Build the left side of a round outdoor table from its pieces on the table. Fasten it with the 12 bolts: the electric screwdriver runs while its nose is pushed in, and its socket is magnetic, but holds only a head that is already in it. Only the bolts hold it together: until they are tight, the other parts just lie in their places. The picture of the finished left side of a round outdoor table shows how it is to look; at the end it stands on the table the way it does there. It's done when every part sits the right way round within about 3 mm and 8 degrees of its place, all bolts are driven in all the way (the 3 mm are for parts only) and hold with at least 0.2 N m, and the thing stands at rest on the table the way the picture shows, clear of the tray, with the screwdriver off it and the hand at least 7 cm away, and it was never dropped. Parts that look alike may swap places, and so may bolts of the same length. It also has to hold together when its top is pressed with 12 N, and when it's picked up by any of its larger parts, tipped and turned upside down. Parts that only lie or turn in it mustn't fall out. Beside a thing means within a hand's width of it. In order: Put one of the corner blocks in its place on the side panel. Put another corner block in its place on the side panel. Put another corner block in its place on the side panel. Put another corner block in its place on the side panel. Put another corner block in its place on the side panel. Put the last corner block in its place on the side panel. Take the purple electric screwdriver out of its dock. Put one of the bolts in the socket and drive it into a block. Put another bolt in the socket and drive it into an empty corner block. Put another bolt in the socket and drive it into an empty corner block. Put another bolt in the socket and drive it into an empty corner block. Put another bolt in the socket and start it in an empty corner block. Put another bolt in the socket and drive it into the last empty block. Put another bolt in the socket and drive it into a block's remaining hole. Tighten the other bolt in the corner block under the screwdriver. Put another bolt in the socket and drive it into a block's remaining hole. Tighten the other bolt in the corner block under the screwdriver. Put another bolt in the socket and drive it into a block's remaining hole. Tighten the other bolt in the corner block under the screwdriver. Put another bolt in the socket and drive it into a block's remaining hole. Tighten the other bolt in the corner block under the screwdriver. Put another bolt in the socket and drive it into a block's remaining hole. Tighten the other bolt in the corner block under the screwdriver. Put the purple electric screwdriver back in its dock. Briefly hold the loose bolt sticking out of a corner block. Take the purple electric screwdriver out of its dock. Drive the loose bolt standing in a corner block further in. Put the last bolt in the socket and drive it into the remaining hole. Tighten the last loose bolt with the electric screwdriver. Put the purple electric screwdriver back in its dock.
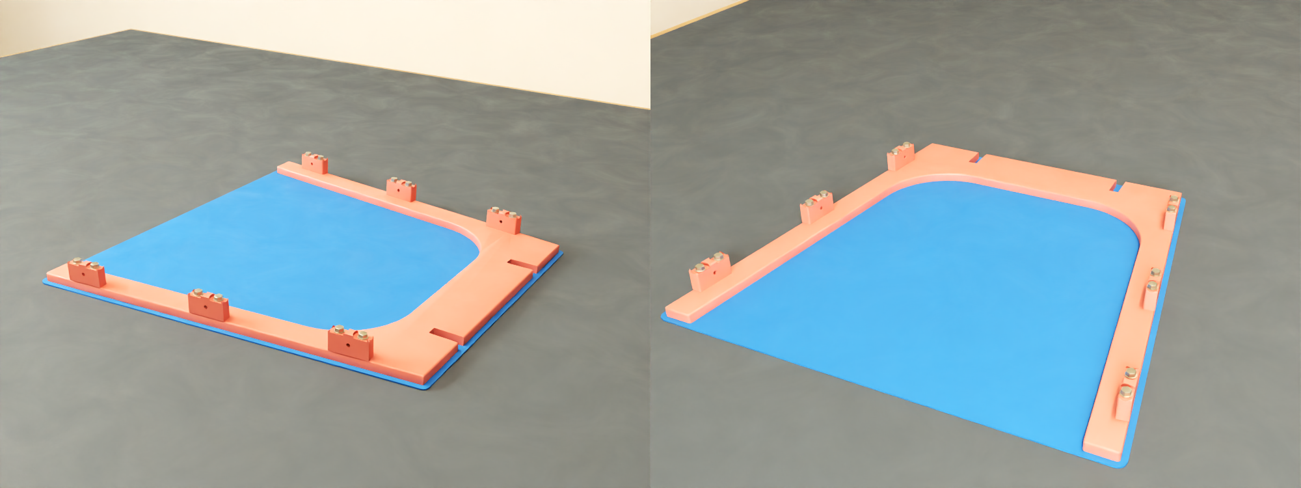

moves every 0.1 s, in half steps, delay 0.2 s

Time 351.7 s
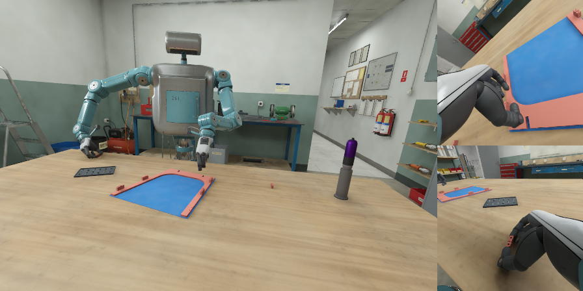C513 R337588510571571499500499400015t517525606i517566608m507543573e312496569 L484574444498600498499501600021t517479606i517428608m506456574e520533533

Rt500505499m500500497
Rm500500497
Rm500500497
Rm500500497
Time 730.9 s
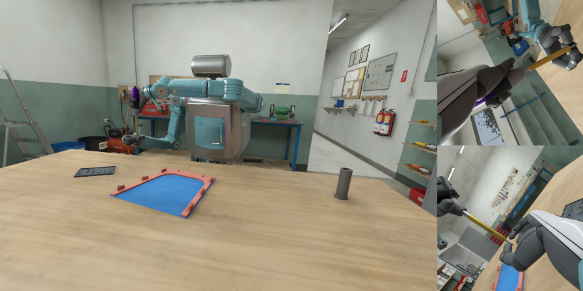C513 R407551476577481438437500422005t518533606i518562608m507543573e422579585 L393514473412537470531498405000t566405579i521470575m505472562e513493458

R499502503 L504484500
R495502504 L514488496499498498500
R491504509 L524496494499496498500
R479508516501500502500 L535510489
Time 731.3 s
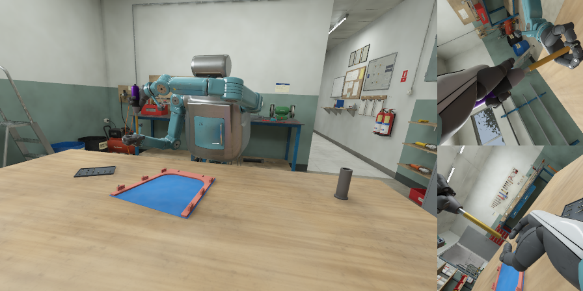C513 R406552477577481438437500422005t518533606i518562608m507543574e422579585 L394511473412537470531497405000t566405579i521470575m505472562e514491458

R468512521503500503500t499503500i500497500 L544528487502496499500
R462514519507502506500t500501500i500499500 L554550483501492497500
R462514513511504510500t500503499i500497499m500500499 L560562482499492498500
R466516502518504516500t501505498i501496498m500500497 L563564483499492498500
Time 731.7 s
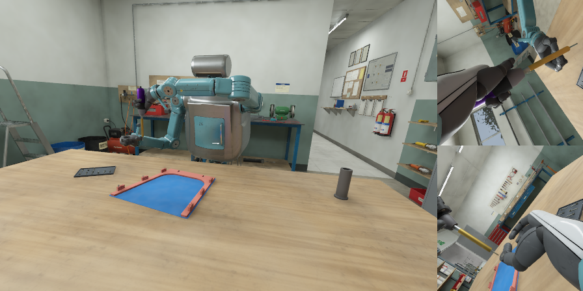C513 R400554480576485437437501423003t518534606i518560608m507543574e419578587 L404517470414538466535497406000t566405579i521470575m505472562e523491454

R468516492524504520500t500505498i501495498 L560562482501492497500
R472514486526504524500m500500497 L552554484501494497500
R474512481526506524500t500502499i500498499m500500497 L544546487501496497500
R475514478526508524500t500502500i500498500m500500497 L533532490501496497500
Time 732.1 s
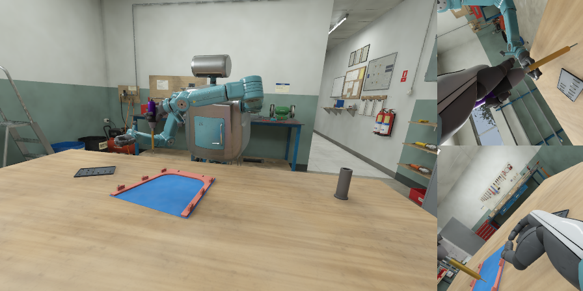C513 R393558479575506435434504425000t518539604i519556606m507543571e409574590 L416530466416538461540497409000t566405579i521470575m505472562e534492451

R476514480528506525500t500502500i500498500m500500497 L521518493
R476514480528506525500t500502500i500498500m500500497 L510508498
R475514478527506525500t499497502i499503502m499500503
R475514478526506524500
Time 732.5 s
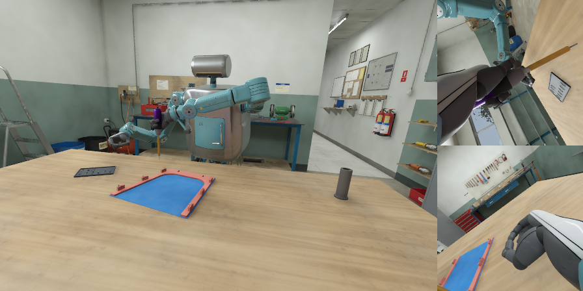C513 R388563475569532435430507429000t518541604i519554606m507544567e398569588 L421535464417538460542497409000t566405579i521470575m505472562e538493451

R474514481528506523500m500500504
R476514480528508525500t500498501m500500502 L500498500
R477514477527508525500m500500502
R477514477527506525500m500500502
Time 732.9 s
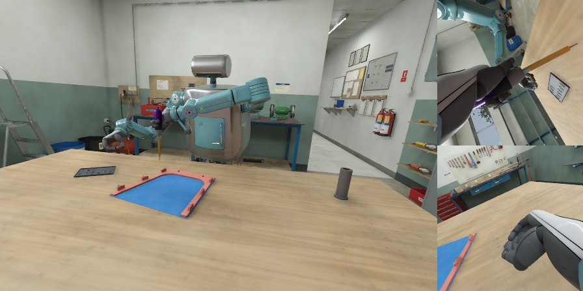C513 R382567470558556441425508434000t517537606i518557608m506543571e390565581 L421536464417538460542497409000t566405579i521470575m505472562e538493451

R477514477528506525500m500500502
R477514477528506525500m500500502 L500498500500500500500
R477512477526506524500
R477512477526506524500
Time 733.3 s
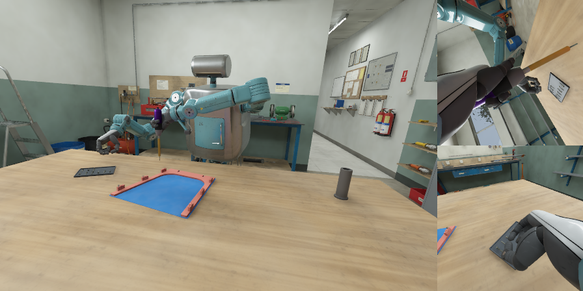C513 R376571466544576452421507439000t518537606i518557608m506543573e385561571 L421536464417538460542497409000t566405579i521470575m505472562e538493451

R479512477528506525500
R479512477528506525500
R476512476526506524500
R478514475526506524500
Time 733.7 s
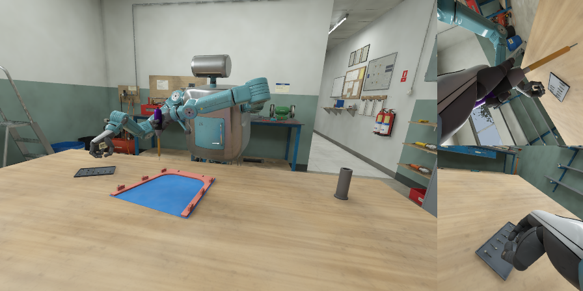C513 R370574462527591468417505444000t518537606i518557608m506543574e383557559 L421536464417538460542497409000t566405579i521470575m505472562e538493451

R480516474526506524500
R483518477523504523500
R485516480519504518500
R488512488514504511500
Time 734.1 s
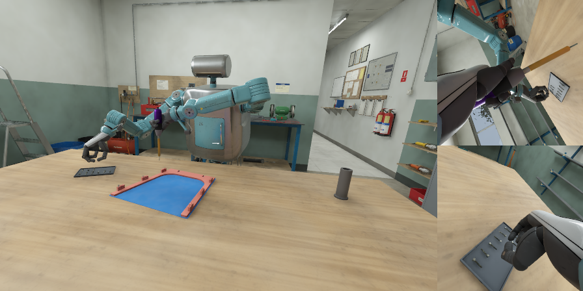C513 R365578457510598485415501448000t518537606i518557608m506543574e384553547 L421536464417538460542497409000t566405579i521470575m505472562e538493451

R493510494508502508500
hold
R499502498501500502500
R502500499
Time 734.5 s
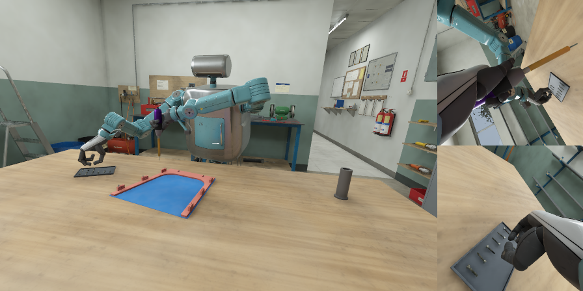C513 R363580456503600492414499449000t518537606i518557608m506543574e385551543 L421536464417538460542497409000t566405579i521470575m505472562e538493451

hold
hold
hold
hold
hold
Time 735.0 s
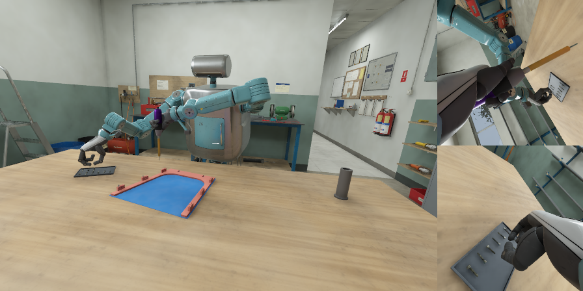C513 R363580455503600492414499449000t518537606i518557608m506543574e385551543 L421536464417538460542497409000t566405579i521470575m505472562e538493451

hold
hold
hold
hold
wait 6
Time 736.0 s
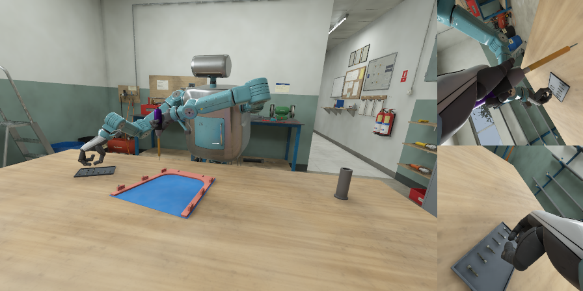C513 R363580456503600492414499449000t518537606i518557608m506543574e385551543 L421536464417538460542497409000t566405579i521470575m505472562e538493451

hold
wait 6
L504500498
L506502493
L511502484
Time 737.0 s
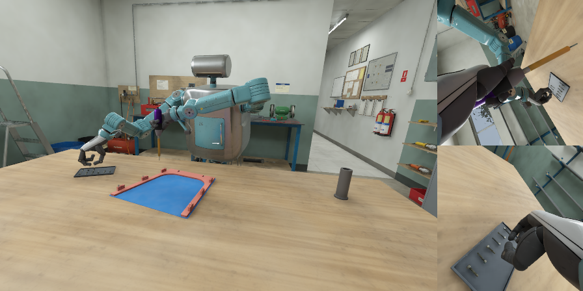C513 R363580456503600492414499449000t518537606i518557608m506543574e385551543 L421536464417538460542497409000t566405579i521470575m505472562e538493450

L516504473e524528494
L520508467
L522512466
L520514471
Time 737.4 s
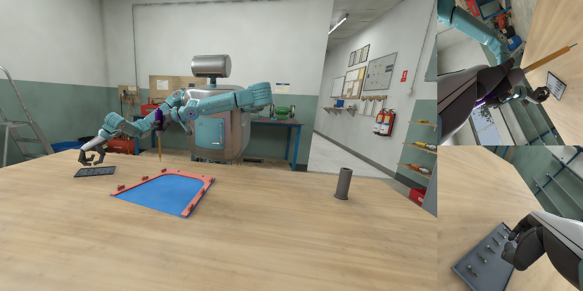C513 R363580456503600492414499449000t518537606i518557608m506543574e385551543 L424537460417538460542497409000t566405579i521470575m505472562e543499449

L513514479
L507510486
L502506495
hold
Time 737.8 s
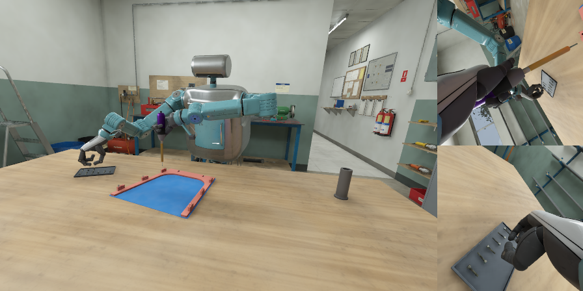C513 R363580455503600492414499449000t518537606i518557608m506543574e385551543 L427540454417538460542497409000t566405579i521470575m505472562e547507449

L501500502
hold
hold
hold
hold
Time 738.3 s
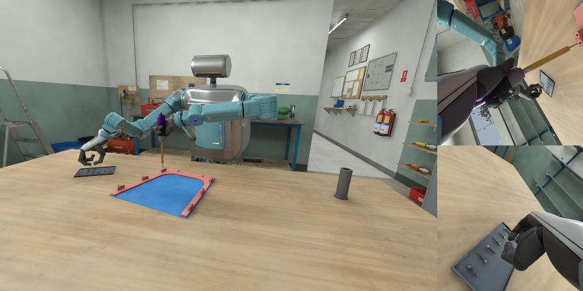C513 R363580456503600492414499449000t518537606i518557608m506543574e385551543 L428541454417538460542497409000t566405579i521470575m505472562e547507449

hold
hold
hold
hold
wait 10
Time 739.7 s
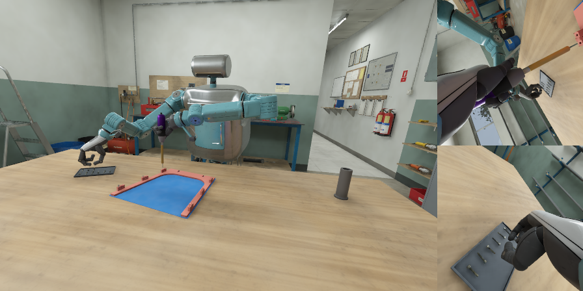C513 R363580456503600492414499449000t518537606i518557608m506543574e385551543 L428541454417538460542497409000t566405579i521470575m505472562e547507449

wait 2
L500502500
L497506499
L497508497
L497506499
L500504500
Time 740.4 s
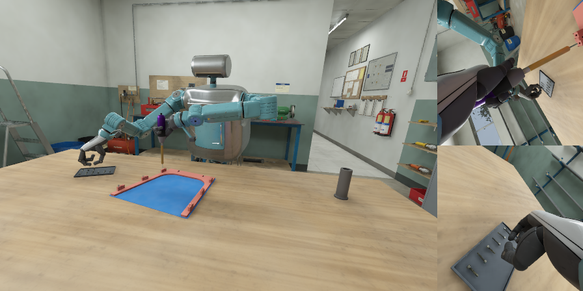C513 R363580456503600492414499449000t518537606i518557608m506543574e385551543 L427542453417538460542497409000t566405579i521470575m505472562e547508449

hold
L502500499
L500500500
L500500500
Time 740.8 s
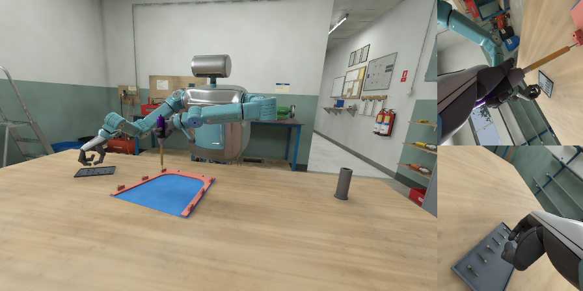C513 R363580456503600492414499449000t518537606i518557608m506543574e385551543 L427543453417538460542497409000t566405579i521470575m505472562e547509449

L499500498
L501500497
L502502499
hold
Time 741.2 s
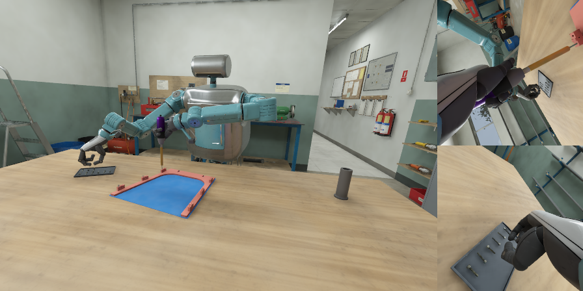C513 R363580456503600492414499449000t518537606i518557608m506543574e385551543 L427543453417538460542497409000t566405579i521470575m505472562e547510449

L501502502
L500504500
L502506499
L502506499
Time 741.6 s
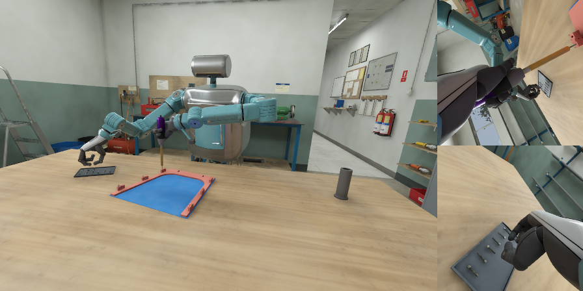C513 R363580456503600492414499449000t518537606i518557608m506543574e385551543 L427544453417538460542497409000t566405579i521470575m505472562e547510449

L501508502
L501506502
L501504502
L501502502
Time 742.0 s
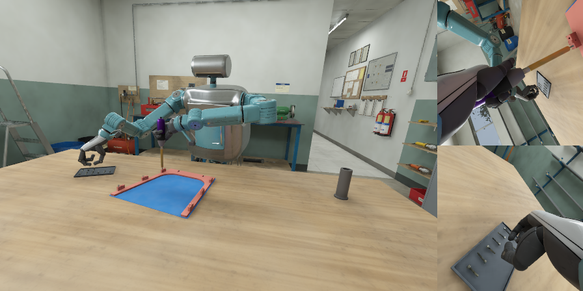C513 R363580456503600492414499449000t518537606i518557608m506543574e385551543 L427545453417538460542497409000t566405579i521470575m505472562e547512449

L501502502
L501502502
L501502502
L500502500
